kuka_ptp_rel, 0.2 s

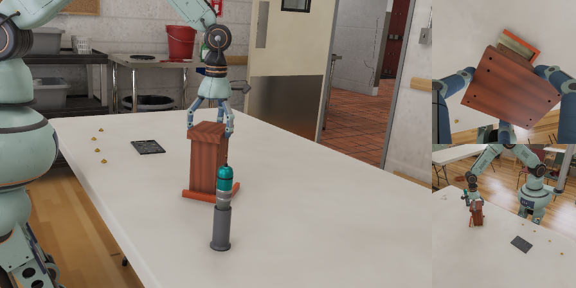R joints 29 40 90 3 45 109, 490 -268 188, 1 0 -100, -77 -64 -1, 97, tips 0 -53 147, 50 28 147, -52 31 147. Torso joints 321. Base. Camera -101 -1245 494, 50 81 -29, 86 -51 6

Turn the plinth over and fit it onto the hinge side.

PTP_REL {A1 -0.02, A2 -0.06, A3 0.08, A4 -0.01, A5 -0.04, A6 0.02}
GRIP(106.0)
SET_thumb({thumb_x 0.0, thumb_y -6.0, thumb_z 0.0})
SET_index({index_x 10.7, index_y 4.0, index_z 0.1})
SET_middle({middle_x -11.0, middle_y 4.6, middle_z 0.1})
